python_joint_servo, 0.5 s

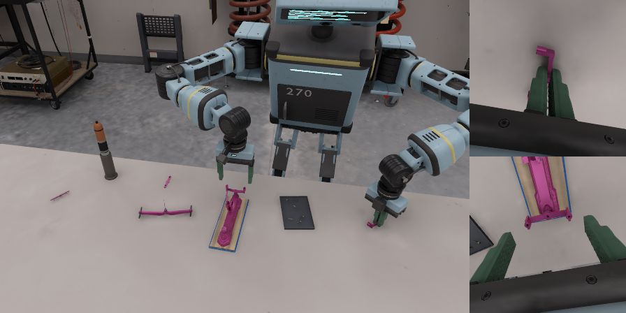R joints 112 43 -91 107 -94 87 61, 487 -194 121, -1 1 -100, 5 -100 -1, 84. L joints 121 49 -122 109 82 -62 24, 456 268 13, 0 0 -100, 61 79 0, 4. Torso joints 399. Base. Camera 1338 32 861, -77 -21 -60, -26 97 0
right.servo_j([1.963, 0.757, -1.588, 1.870, -1.644, 1.516, 1.059])
right.gripper.move(0.084)
left.servo_j([2.112, 0.864, -2.126, 1.911, 1.432, -1.083, 0.418])
left.gripper.move(0.004)
torso.move(0.399)
base.move(0.000, 0.000, 0.000)

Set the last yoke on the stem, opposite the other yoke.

right.servo_j([1.962, 0.741, -1.560, 1.870, -1.611, 1.495, 0.970])
right.gripper.move(0.085)
left.servo_j([2.142, 0.873, -2.123, 1.928, 1.460, -1.096, 0.420])
left.gripper.move(0.000)
torso.move(0.398)
